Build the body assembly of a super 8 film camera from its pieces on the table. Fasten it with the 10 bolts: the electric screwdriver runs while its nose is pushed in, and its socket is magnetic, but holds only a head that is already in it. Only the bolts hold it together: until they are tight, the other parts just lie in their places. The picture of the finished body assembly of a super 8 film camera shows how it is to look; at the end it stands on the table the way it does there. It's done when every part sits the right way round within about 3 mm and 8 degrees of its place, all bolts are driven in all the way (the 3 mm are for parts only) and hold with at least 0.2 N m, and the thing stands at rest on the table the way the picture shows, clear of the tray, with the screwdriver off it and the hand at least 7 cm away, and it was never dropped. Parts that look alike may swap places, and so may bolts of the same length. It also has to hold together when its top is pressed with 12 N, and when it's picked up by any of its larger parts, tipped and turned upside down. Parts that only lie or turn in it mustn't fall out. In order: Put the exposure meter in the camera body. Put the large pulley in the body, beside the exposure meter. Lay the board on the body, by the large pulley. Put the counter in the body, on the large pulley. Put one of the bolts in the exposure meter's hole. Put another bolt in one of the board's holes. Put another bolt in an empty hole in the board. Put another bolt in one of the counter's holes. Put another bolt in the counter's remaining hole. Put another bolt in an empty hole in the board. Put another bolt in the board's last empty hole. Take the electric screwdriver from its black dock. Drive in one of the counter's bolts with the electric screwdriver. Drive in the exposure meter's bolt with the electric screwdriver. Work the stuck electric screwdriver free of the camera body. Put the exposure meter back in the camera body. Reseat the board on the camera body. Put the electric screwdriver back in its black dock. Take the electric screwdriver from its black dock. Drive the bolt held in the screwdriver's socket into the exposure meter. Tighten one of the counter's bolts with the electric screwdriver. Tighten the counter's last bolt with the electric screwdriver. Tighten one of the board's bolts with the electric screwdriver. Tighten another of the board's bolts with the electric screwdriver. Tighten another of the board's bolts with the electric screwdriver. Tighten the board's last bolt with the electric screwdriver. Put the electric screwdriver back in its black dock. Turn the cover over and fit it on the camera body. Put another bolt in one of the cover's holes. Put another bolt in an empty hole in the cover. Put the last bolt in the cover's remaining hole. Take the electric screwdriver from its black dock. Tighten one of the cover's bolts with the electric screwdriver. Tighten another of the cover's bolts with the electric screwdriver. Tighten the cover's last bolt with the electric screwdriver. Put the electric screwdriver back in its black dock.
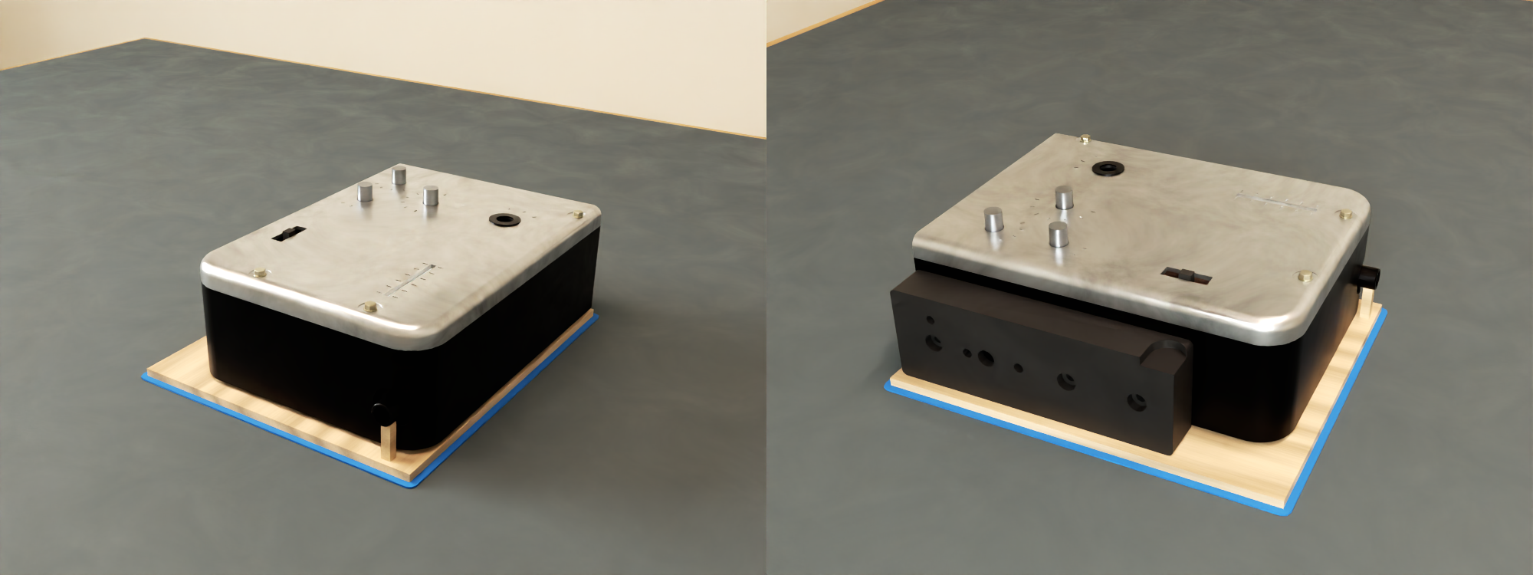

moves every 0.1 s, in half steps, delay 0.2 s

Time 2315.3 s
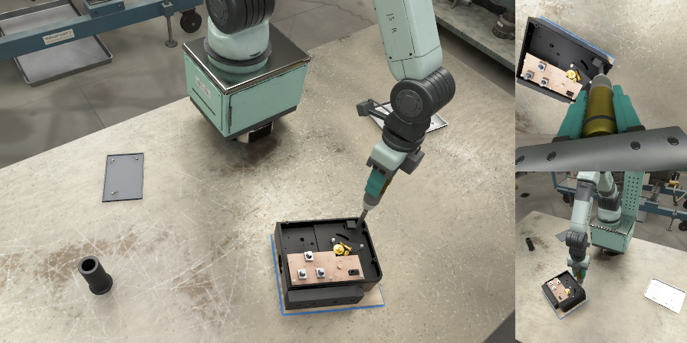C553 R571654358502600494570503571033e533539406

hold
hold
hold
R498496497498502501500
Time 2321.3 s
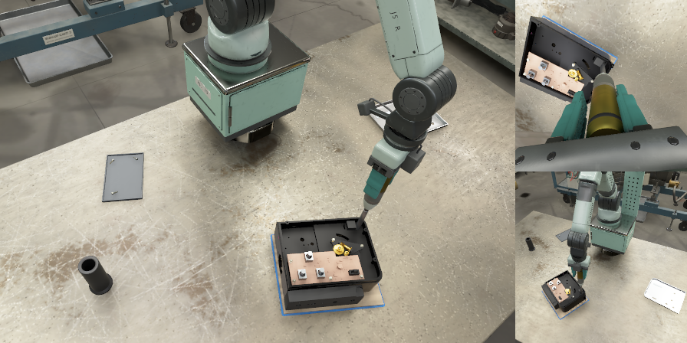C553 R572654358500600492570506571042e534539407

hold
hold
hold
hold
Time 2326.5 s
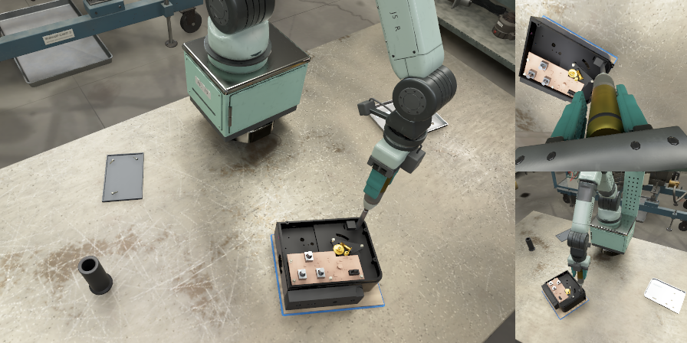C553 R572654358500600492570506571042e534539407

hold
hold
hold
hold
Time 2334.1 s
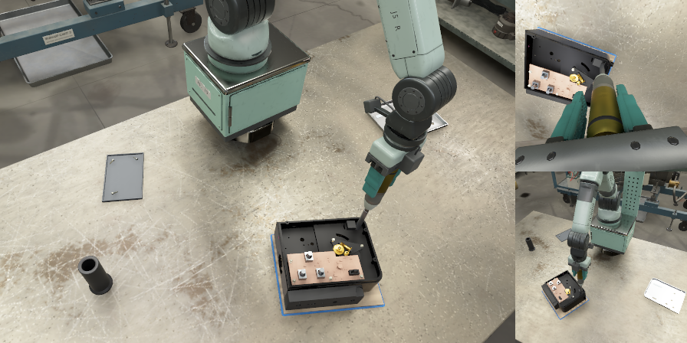C553 R572654358500600492584504554042e535539408

R502504503500532500500
R501502502500530500500
R500500500499518498500
hold
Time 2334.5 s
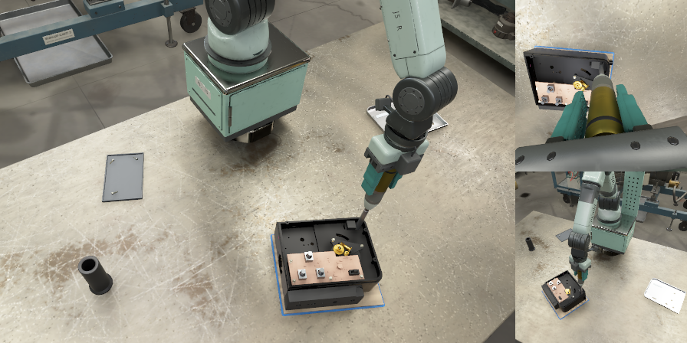C553 R572655359499600493594503534042e537540410

hold
hold
hold
hold
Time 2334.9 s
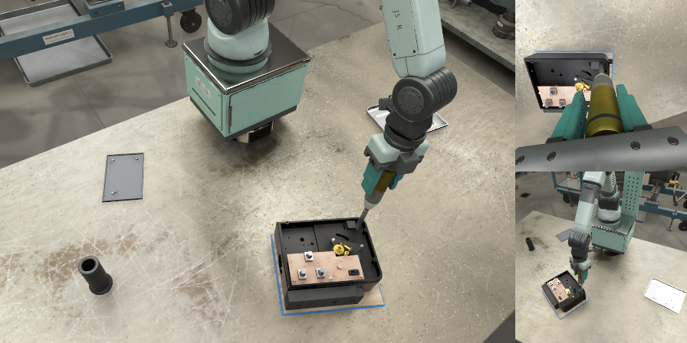C553 R572655358500600492596502529042e538539410

hold
hold
hold
hold
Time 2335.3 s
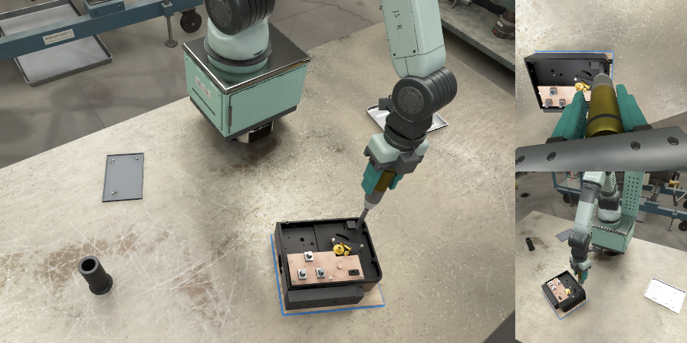C553 R572655358500600492596502529042e538539410

hold
hold
hold
hold
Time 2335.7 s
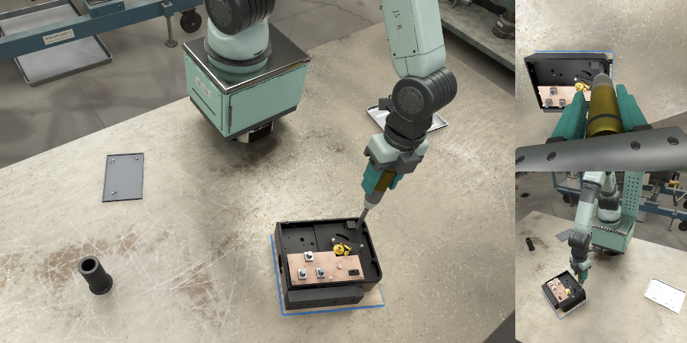C553 R572655358500600492596502529042e538539410

hold
hold
hold
hold
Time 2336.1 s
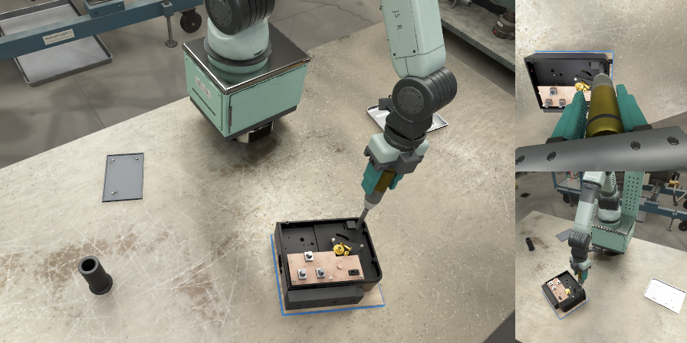C553 R572655358500600492596502529042e538539410

R500500500500502500460
R500500500500502500460
R500500500500500500462
hold
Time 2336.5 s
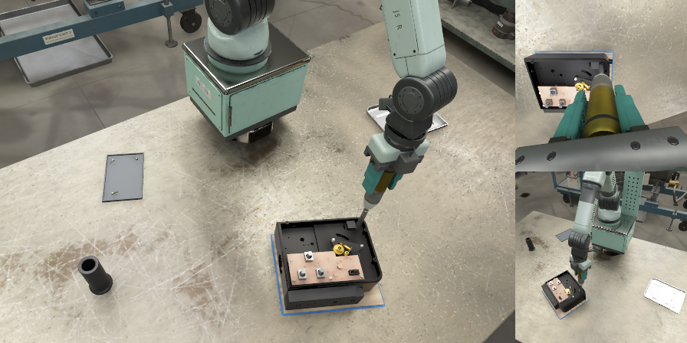C553 R572655358500600492596503528033e538539410

hold
hold
hold
hold
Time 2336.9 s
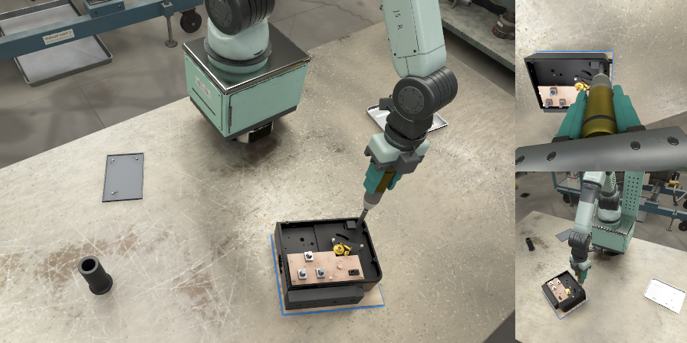C553 R572655358500600492596502529033e538539410

R500500500
R500500500502500499500
hold
hold
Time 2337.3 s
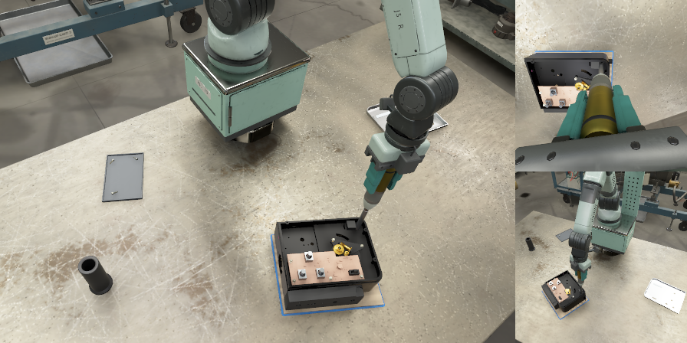C553 R572655358499600492596503529033e538540410

hold
hold
R498502501
R498500501
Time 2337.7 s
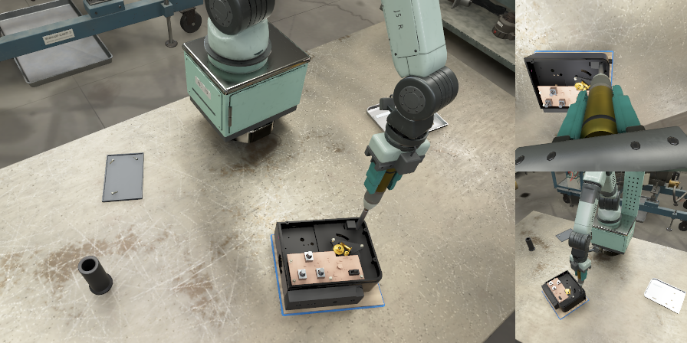C553 R572655358499600492596503529033e538540410

hold
hold
hold
hold
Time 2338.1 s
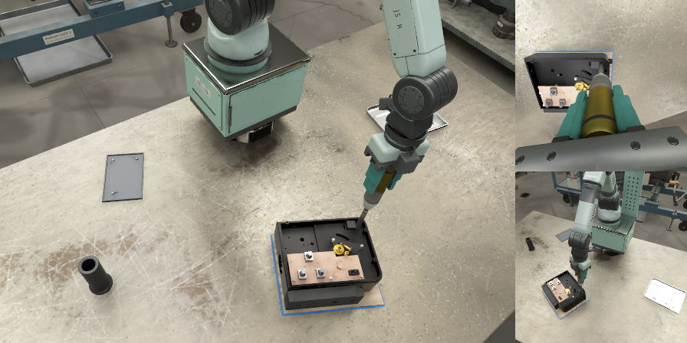C553 R572655358500600492596503529033e538539410

hold
hold
hold
hold
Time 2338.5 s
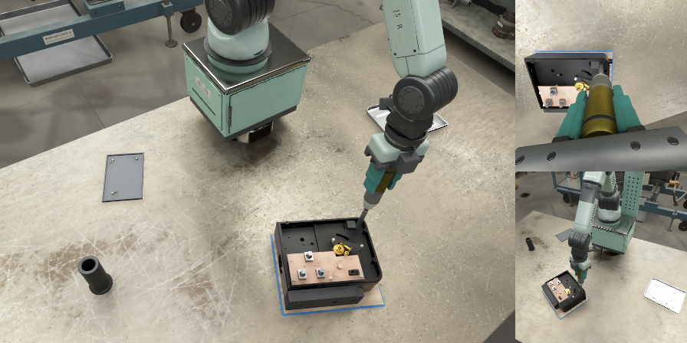C553 R572655358500600492596503529033e538539410

hold
R498500501502500499500
R496500500501500494500
R495500503499500494500
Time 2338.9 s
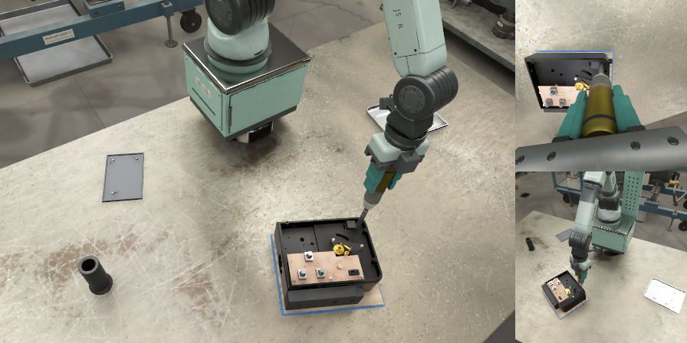C553 R572655358500600492596503529033e538539410

R498502508497500495500
R500502507498500497500
R501500506498500497500
R500500500502500496500
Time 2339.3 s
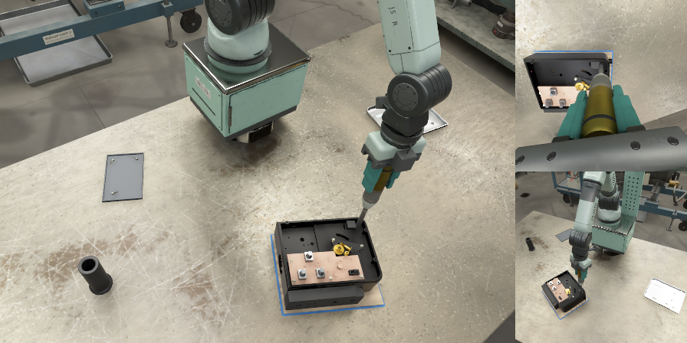C553 R571655359502599490596501529033e537538411

R499500494507500496500
R496500490510498494500
R497500492508498495500
R499500494507500496500
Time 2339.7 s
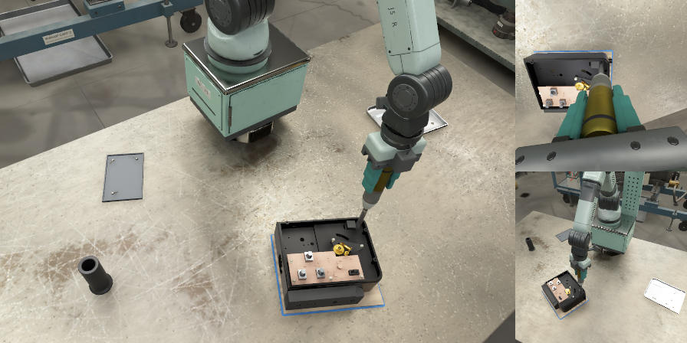C553 R571655358502600492596500528033e536538411

hold
R498500501502500496500
R500500507498500497500
R500500507498500497500
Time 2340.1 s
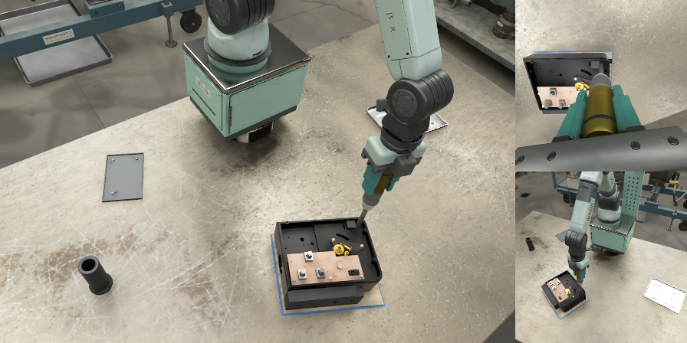C553 R571655358503600494596499529033e536539409

R500502504
hold
hold
hold
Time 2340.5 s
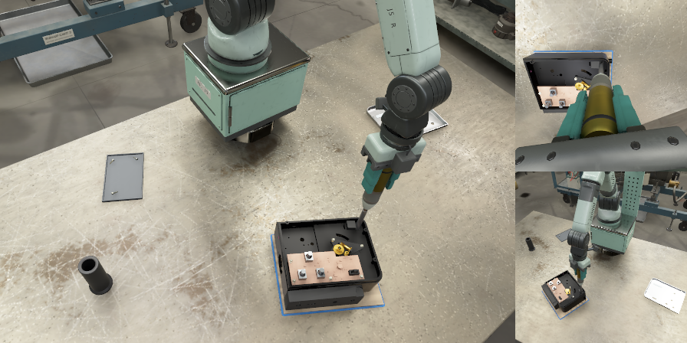C553 R571655358502600491596500529033e536539410

R501500502
hold
hold
hold
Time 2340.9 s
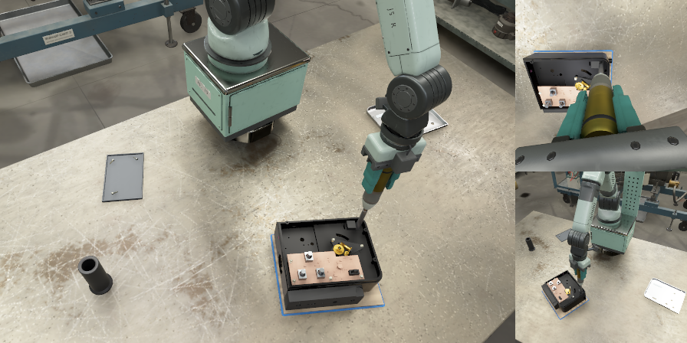C553 R571655358502600491596500529033e536539410

hold
hold
hold
R498500501
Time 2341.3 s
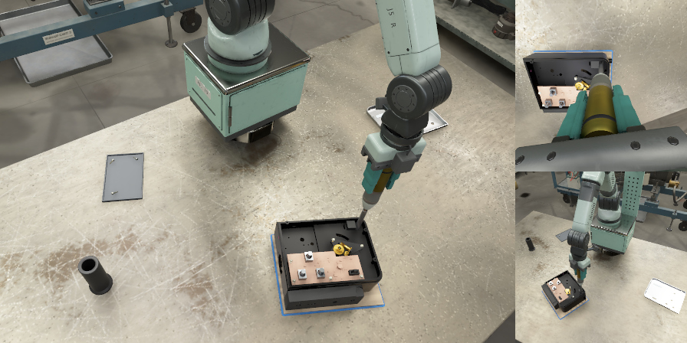C553 R571655358502600491596500529033e536539410

R497498502501500494500
R499498506500500496500
R499498510495500496500
R501500509
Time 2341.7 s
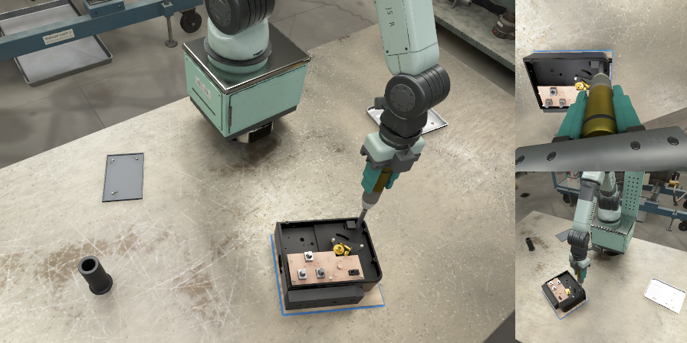C553 R571655359503600491596500529033e536538410

R499500506500500496500
R498500501
R498498497507500496500
R497498492510500496500
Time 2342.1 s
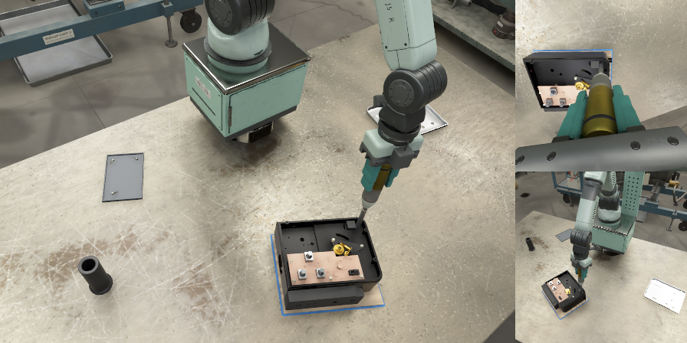C553 R571655360503599488596501529033e536537412

R497498492507498496500
R499498494507498496500
R500498496507500496500
R498498501502500496500
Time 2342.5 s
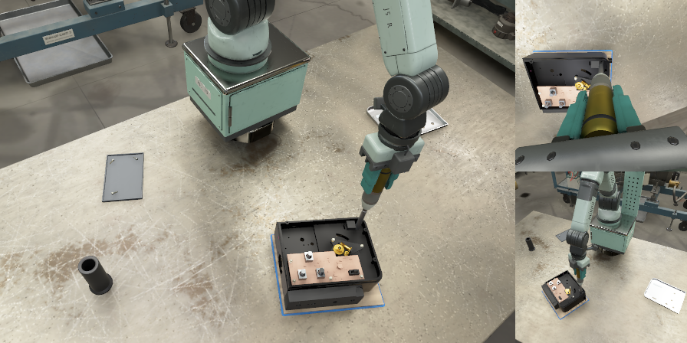C553 R570654358504600492596499529033e535538410

R501498509496500498500
hold
R499498503501500497500
hold
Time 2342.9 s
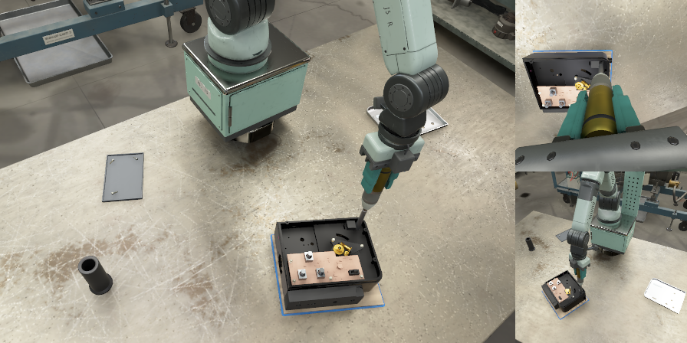C553 R571654359504600491596499529033e535538411

hold
hold
hold
hold
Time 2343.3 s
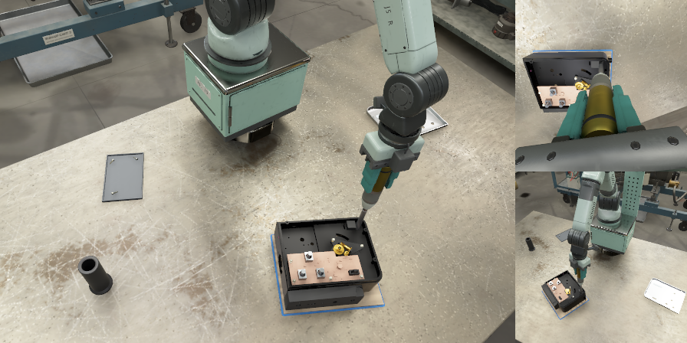C553 R571654359504599491596499529033e535538411

hold
hold
hold
hold
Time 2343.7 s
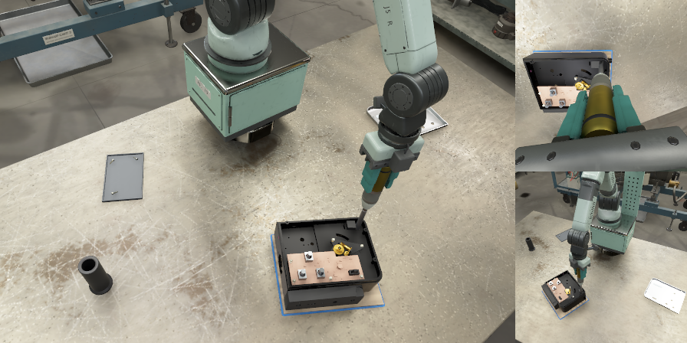C553 R571654359504600491596499529033e535538411

hold
hold
R498498501501500494500
R497498502
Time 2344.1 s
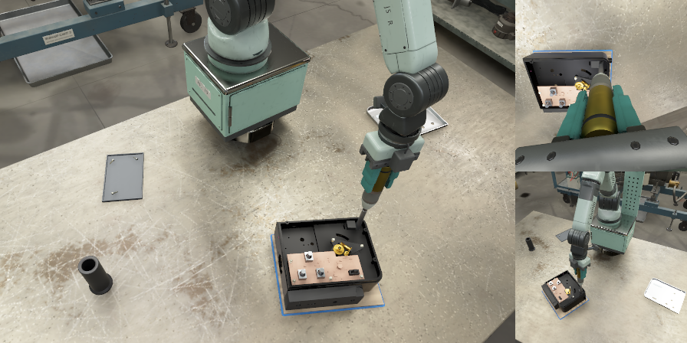C553 R571654359504599491596499529033e535538411

R499500506499500494500
R498500508497500495500
R500498507497500495500
R499498503
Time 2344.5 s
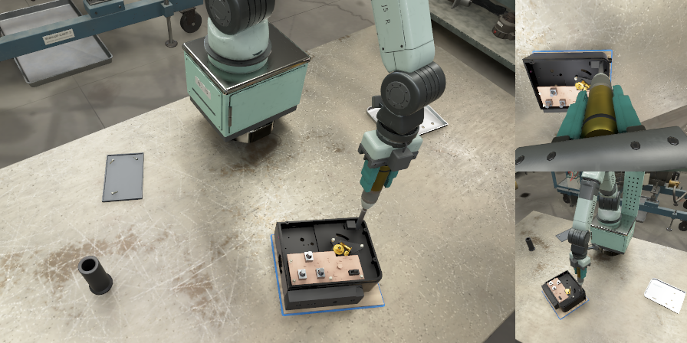C553 R570654359505599489596499528033e535537411

R498498497506498494500
R499498491508498495500
R499498491510500496500
R500498493508500495500
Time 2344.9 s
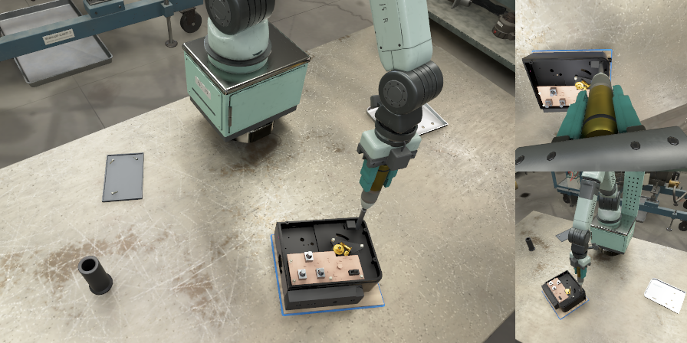C553 R570654359505599490596498529033e534537411

R500498496507500496500
hold
R500498504500500496500
R499498510497500495500
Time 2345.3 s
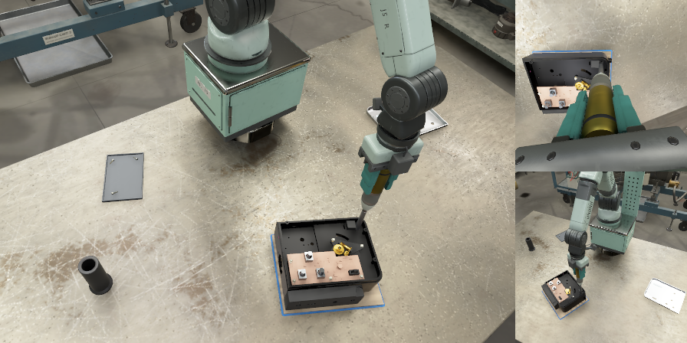C553 R570654358505600493596497529033e534538409

R499498510495500496500
R501498509495500496500
R500498507
R499498503
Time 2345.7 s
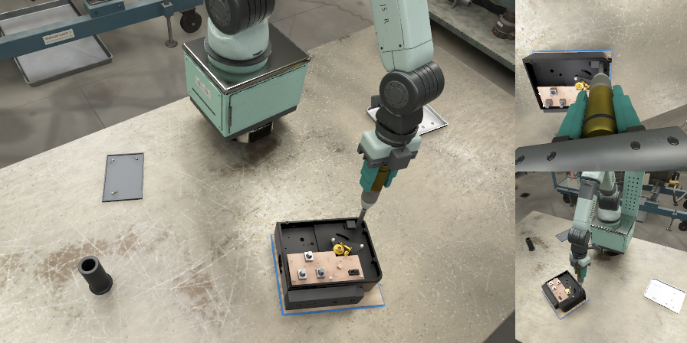C553 R570654359505599489596498529033e534537411

R501498497505500497500
R499498491508500495500
R499498491508500495500
R500498493508500495500
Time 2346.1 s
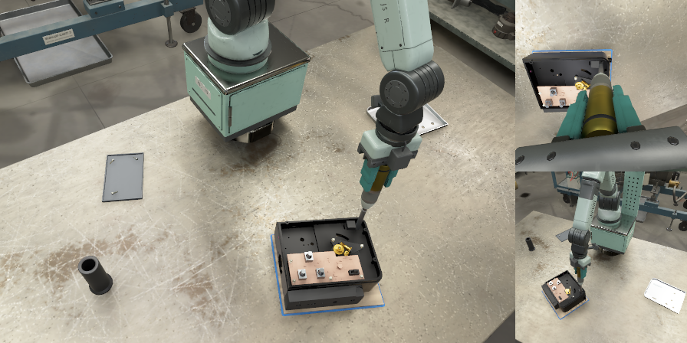C553 R570654359505599490596498528033e534537411

R501500494507500496500
R500498500
R499498506500498496500
R501498509497500495500
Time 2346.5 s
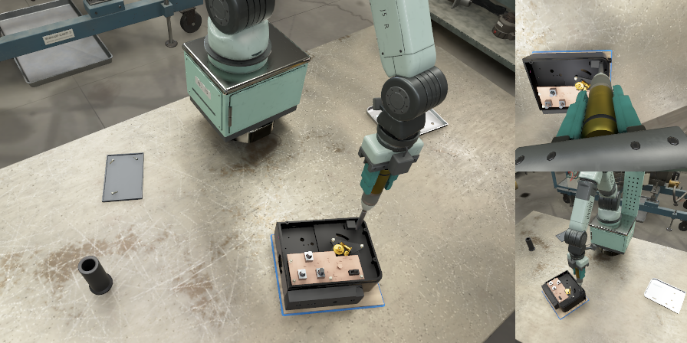C553 R570654358505600493596497528034e534538409

R501498509495500496500
R501498509495500496500
R500498507
R499498503
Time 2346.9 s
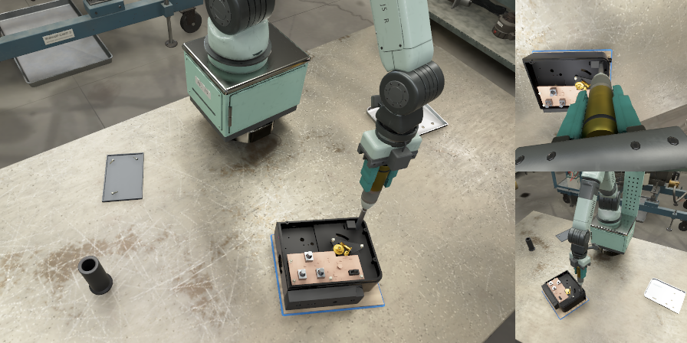C553 R570654359505599489596498529034e534537412

R501498497505500497500
R500498493510500496500
R499498491510500496500
R500498493508500495500
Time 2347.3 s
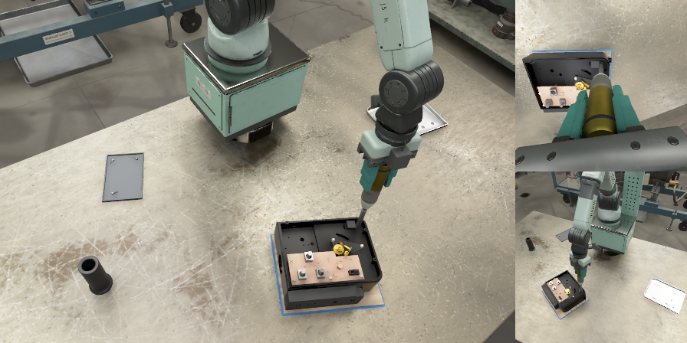C553 R570654359505599490596498529034e534537411

R499498494
hold
R500498504500500496500
R501498509498500497500
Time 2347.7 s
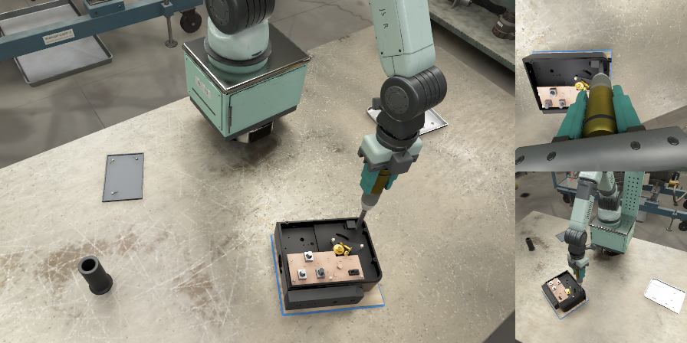C553 R570654358505600493596497528034e533538409

hold
hold
hold
hold
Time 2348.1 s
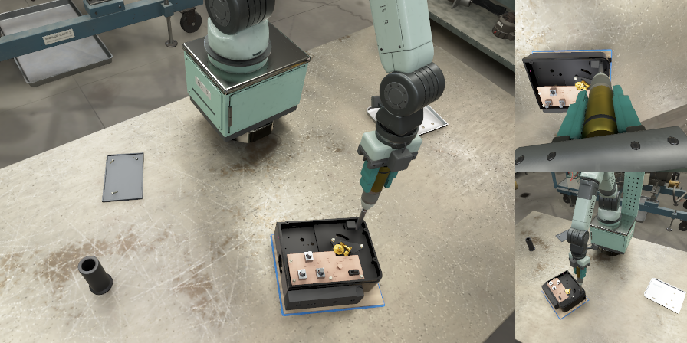C553 R570654359505599491596498529032e534537411

hold
hold
hold
hold
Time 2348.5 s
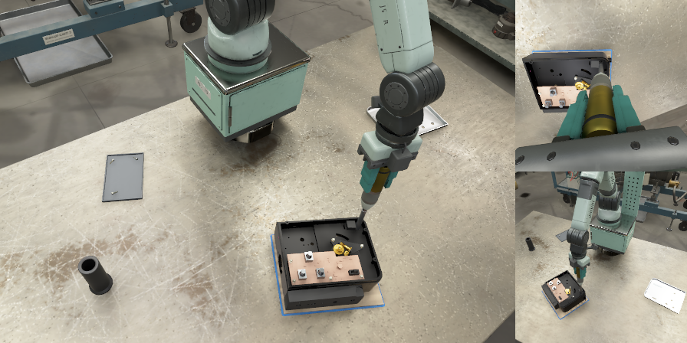C553 R570654359505599491596498529034e534537410

hold
hold
hold
hold
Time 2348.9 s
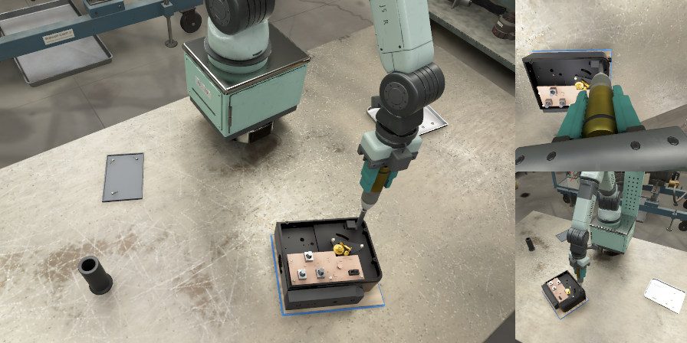C553 R570654359505599490596497529034e534537411

R498498501502500496500
R498498501501500494500
R497498507499500494500
R498500508497500495500
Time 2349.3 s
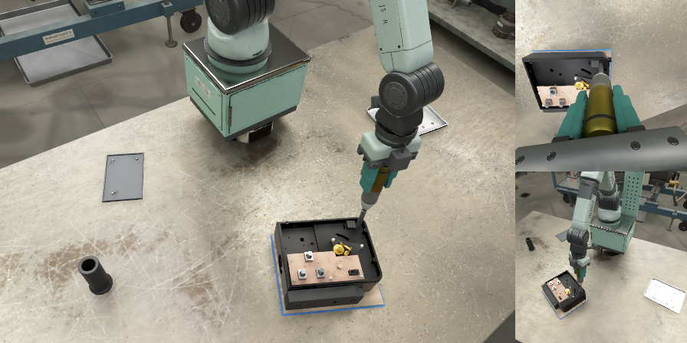C553 R570654359506599490596497529033e534537411

R500500507497500495500
hold
R499498498502498496500
R500498493507498496500
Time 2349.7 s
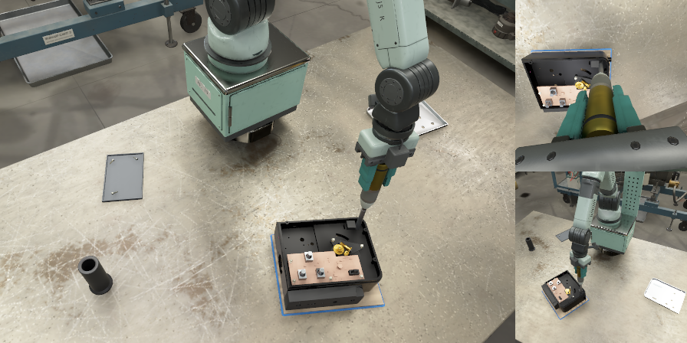C553 R570654360507599488596497528034e533536412

R501498490510500496500
R502498492508500497500
R500498493
hold
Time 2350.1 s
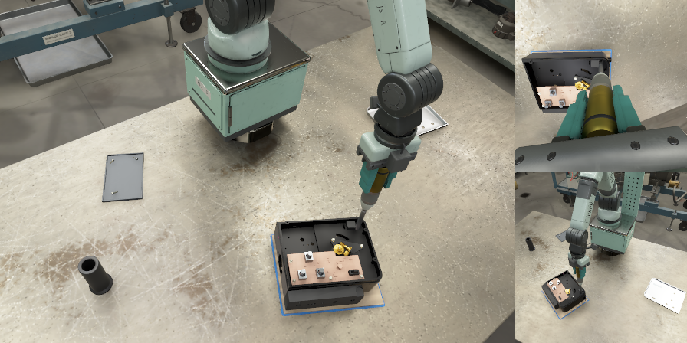C553 R570654358506599492596496529034e533537410

R499498503500500496500
R498498508497500495500
R499498510495500496500
R499498510495500496500
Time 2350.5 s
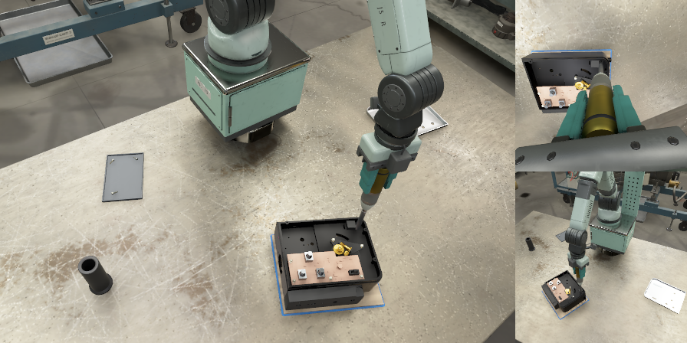C553 R570654358507599491596496529033e533537409

R500498507
R499498503500500496500
R499498498502500496500
R500498493508500497500
